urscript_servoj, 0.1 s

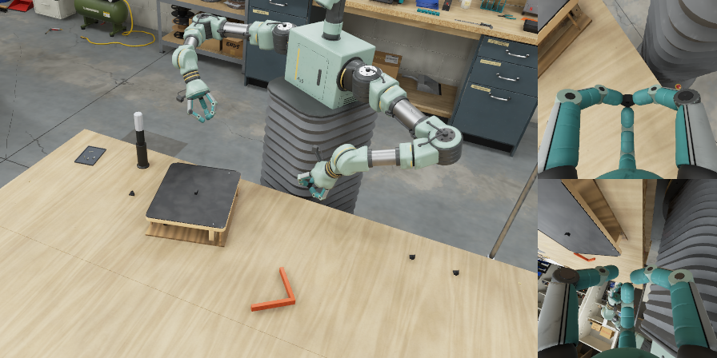R joints 77 67 -86 116 -83 65 23, 414 -192 205, 0 67 -74, -100 4 4, 15, tips 0 -22 140, 11 7 135, -11 7 135. L joints 75 85 -98 131 -92 57 -136, 299 263 143, 1 -58 -81, -90 -36 24, 17, tips 0 17 133, 14 -8 132, -15 -8 132. Torso joints 378. Base. Camera 1262 1143 1162, -52 -59 -61, -79 61 8
servoj([1.3524, 1.1676, -1.4994, 2.0194, -1.4461, 1.1378, 0.3932]) # right
rq_move(227) # right
set_thumb([0.000, -0.022, 0.140]) # right
set_index([0.011, 0.007, 0.135]) # right
set_middle([-0.011, 0.007, 0.135]) # right
servoj([1.3116, 1.4866, -1.7157, 2.2907, -1.6111, 1.0021, -2.3701]) # left
rq_move(225) # left
set_thumb([0.000, 0.017, 0.133]) # left
set_index([0.014, -0.008, 0.132]) # left
set_middle([-0.015, -0.008, 0.132]) # left
set_torso([0.378])
set_base([0.000, 0.000, 0.0000])

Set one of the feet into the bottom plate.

servoj([1.2218, 1.1392, -1.4154, 1.9904, -1.2860, 1.0158, -0.0899]) # right
rq_move(226) # right
set_thumb([0.000, -0.021, 0.136]) # right
set_index([0.015, 0.009, 0.132]) # right
set_middle([-0.015, 0.009, 0.132]) # right
servoj([1.2967, 1.3365, -1.6661, 2.2531, -1.4820, 0.8911, -2.2813]) # left
rq_move(251) # left
set_thumb([0.000, 0.014, 0.130]) # left
set_index([0.007, -0.006, 0.129]) # left
set_middle([-0.005, -0.004, 0.125]) # left
set_base([0.000, 0.000, -0.0003])
